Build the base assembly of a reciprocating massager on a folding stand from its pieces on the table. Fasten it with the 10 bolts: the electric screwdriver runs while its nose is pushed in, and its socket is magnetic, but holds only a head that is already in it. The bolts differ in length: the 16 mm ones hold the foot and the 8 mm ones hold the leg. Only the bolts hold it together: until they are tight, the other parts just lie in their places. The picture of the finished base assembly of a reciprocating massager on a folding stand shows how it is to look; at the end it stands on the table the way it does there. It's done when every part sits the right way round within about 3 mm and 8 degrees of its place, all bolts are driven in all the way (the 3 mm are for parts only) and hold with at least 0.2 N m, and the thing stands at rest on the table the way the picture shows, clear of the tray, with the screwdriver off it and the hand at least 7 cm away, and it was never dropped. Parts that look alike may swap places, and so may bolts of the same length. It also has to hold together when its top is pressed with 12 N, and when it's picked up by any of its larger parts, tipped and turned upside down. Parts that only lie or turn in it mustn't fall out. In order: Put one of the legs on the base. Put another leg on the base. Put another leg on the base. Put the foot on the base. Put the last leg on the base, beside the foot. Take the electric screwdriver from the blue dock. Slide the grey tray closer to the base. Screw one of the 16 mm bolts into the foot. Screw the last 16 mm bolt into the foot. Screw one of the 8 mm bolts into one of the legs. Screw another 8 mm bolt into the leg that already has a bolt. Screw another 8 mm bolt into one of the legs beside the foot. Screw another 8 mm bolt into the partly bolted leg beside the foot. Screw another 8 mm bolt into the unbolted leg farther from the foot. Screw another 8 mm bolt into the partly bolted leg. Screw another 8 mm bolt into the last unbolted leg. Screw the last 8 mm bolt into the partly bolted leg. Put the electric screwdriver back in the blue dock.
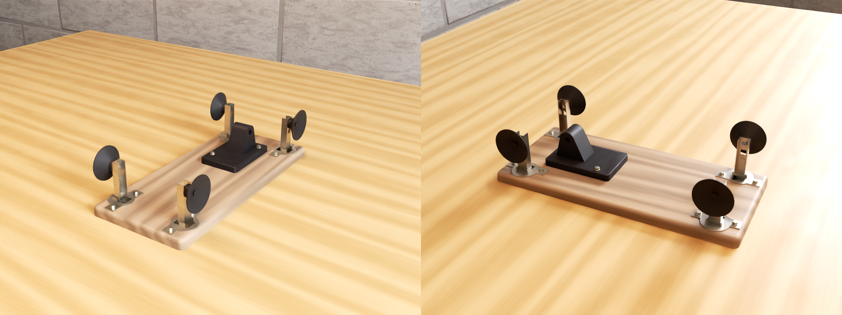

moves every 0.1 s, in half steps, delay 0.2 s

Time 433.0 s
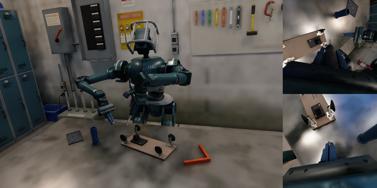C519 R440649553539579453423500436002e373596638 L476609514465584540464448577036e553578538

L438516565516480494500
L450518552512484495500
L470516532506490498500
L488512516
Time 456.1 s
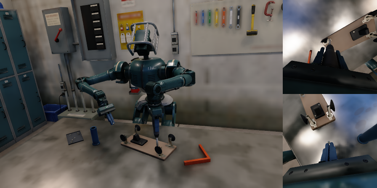C519 R439649552539579453423500436002e373598638 L507627484499600500483500599036e560579538

L500496497
L503498497
hold
L503498503
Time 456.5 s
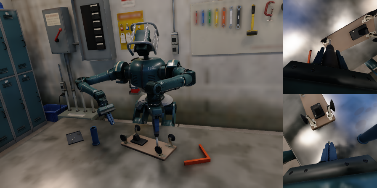C519 R439649552539579453423500436002e373598638 L507627484499600500483500598036e560579538

L502496506
hold
L500498503
L497498503
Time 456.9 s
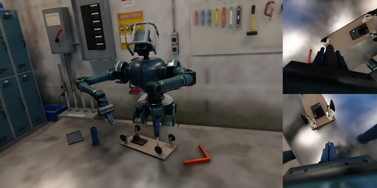C519 R439649552539579453423500436002e373598638 L508627484499600500483500598036e561579538

L496498501
L496498501
L499500498
L502502499
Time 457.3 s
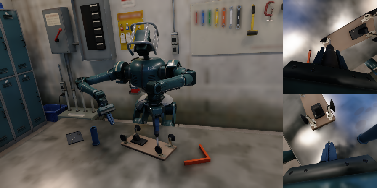C519 R439649552539579453423500436002e373598638 L507627484499600500483500599036e561579538

hold
hold
hold
hold
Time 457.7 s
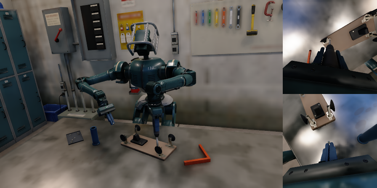C519 R439649552539579453423500436002e373598638 L507627484499600500483500599036e561579538

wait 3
L502502499
L502508499
L502512499
L502516499
L502516499
L502514499
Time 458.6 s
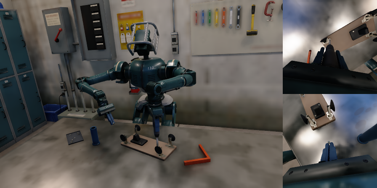C519 R439649552539579453423500436002e373598638 L507628484498600500483500599036e561579538

L502514496
hold
hold
hold
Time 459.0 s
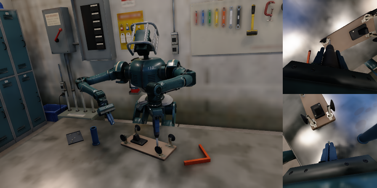C519 R439649552539579453423500436002e373598638 L507628484498600501483499599036e560579538

R500500500
hold
L502516496
hold
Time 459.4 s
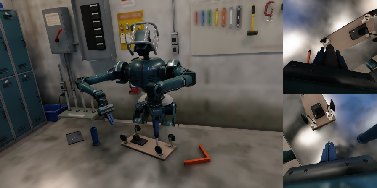C519 R439649553539579453423500436002e373598638 L507628484498600501483499599036e560579538

L502516496
hold
hold
hold
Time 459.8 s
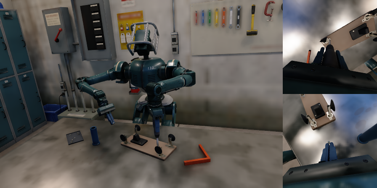C519 R439649553539579453423500436002e373598638 L508628484499600501483499598036e560579538

hold
L497518497
hold
L500518497
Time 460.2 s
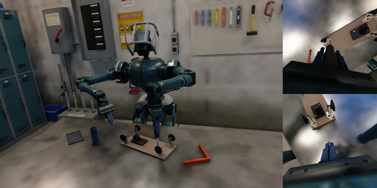C519 R439649553539579453423500436002e373598638 L507628484499600500483500599036e560579538

hold
hold
L499520498
hold
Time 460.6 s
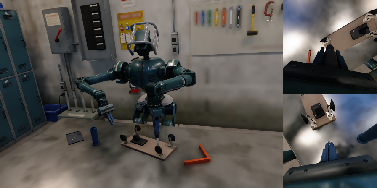C519 R439649553539579453423500436002e373598638 L508628484500600500483500598036e560579538

hold
L500512500
hold
hold
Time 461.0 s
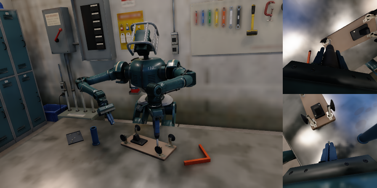C519 R439649553539579453423500436002e373598638 L507629484499600500483500598036e561580538

hold
hold
hold
hold
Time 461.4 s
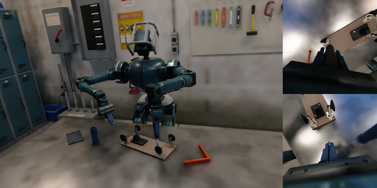C519 R439649553539579453423500436002e373598638 L507629484499600500483500598036e561580538

hold
hold
hold
hold
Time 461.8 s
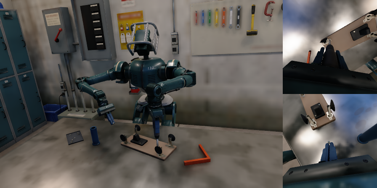C519 R439649553539579453423500436002e373598638 L507630484499600500483500598036e561580538

hold
hold
hold
L502512499
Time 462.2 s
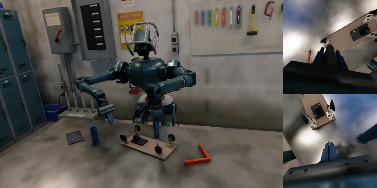C519 R439649553539579453423500436002e373598638 L507630484499600500483500598036e561580538

hold
L502512499
hold
hold
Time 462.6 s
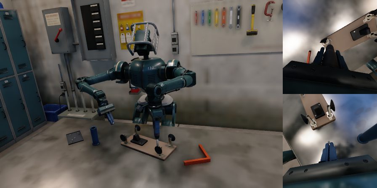C519 R439649553539579453423500436002e373598638 L507630484499600500483500598036e561580538

hold
hold
hold
hold
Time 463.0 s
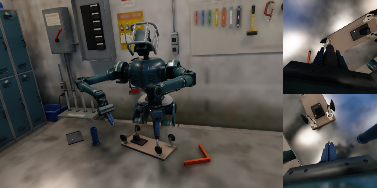C519 R439649553539579453423500436002e373598638 L507630484499600500483500598036e561580538

hold
hold
hold
hold
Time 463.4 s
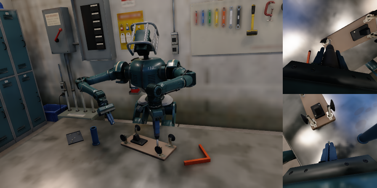C519 R439649553539579453423500436002e373598638 L507630484499600500482500598036e561580538

hold
hold
hold
hold
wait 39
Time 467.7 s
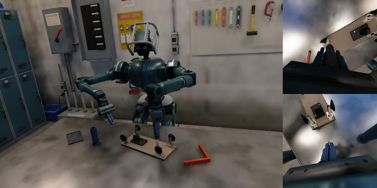C519 R439649553539579453423500436002e373598638 L507630484499600500483500599036e561580538

hold
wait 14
L507506499500500503500
L517502498501500510500
L527502497502500520500
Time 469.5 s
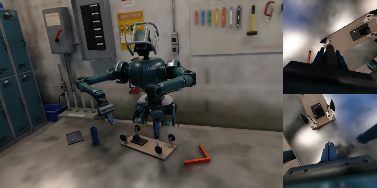C519 R439649553539579453423500436002e373598638 L507630484499600500483500598036e561580538

L537504497503500527500
L543508497504500531500
L547510496503500534500
L544512496504500531500
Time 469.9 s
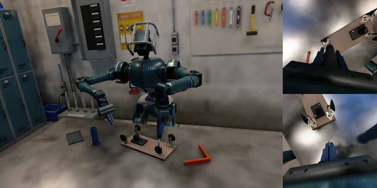C519 R439649552539579453423500436002e373598638 L514630483480598501483495598036e576584541

L537514497503500527500
L528510499502500520500
L520504498501500513500
L511494498500500506500
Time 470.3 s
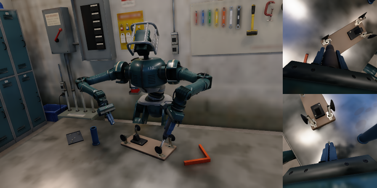C519 R439649552539579453423500436002e373598638 L522632483458591503485490598036e586589544

L507480499
L504460505503500500500
L498448513504498499500
L476446527510494499500
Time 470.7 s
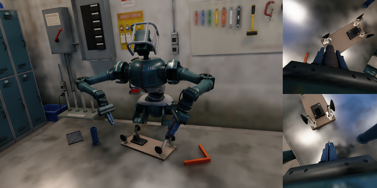C519 R439649552539579453423500436002e373598638 L525631482452588503485489598036e589590546

L452450539517490498500
L433458551521488497500
L424464556523488496500
L420472560524486494500
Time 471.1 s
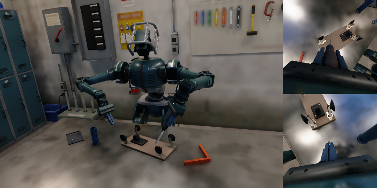C519 R439649552539579453423500436002e373598638 L520620488453588508481481596036e588586545

L417478560526486496500e461484486
Re500500500 L418486561524486494500
L418492564524486494500e455492489
L416494565525486492500
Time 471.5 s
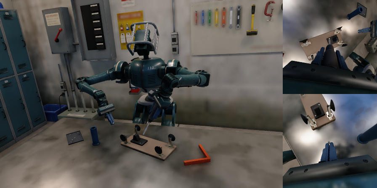C519 R439649552539579453423500436002e373597638 L502614501455587520470465589036e580582542

L415484561525486492500
L414490562525486492500
L414498562525486492500
L414500562523488490500
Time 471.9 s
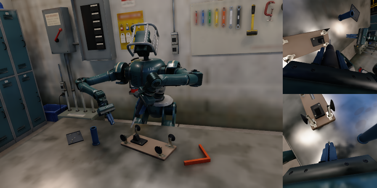C519 R439649552539579453423500436002e373599638 L484612515457585531459451577036e568581539

L420500560520488490500
L433508551516490494500
L449514539512494495500
L470514524
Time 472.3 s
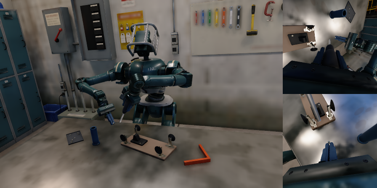C519 R439649552539579453423500436002e373599638 L465612528460582542448442563036e553580538

L486510512
hold
L501500502501500502500
hold
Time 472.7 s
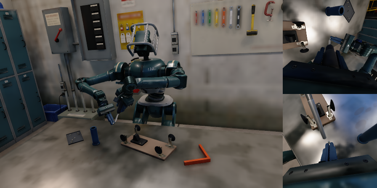C519 R439649552539579453423500436002e373599638 L457616534461580545445441558036e548582538

hold
hold
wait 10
L497500497
L492504494
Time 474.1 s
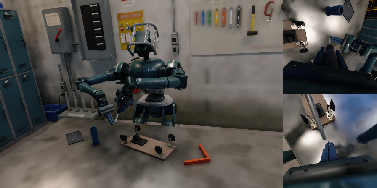C519 R439649552539579453423500436002e373599638 L457616535460580545445440558036e548582538

L489510496
L490512501
L494508502
L497502503
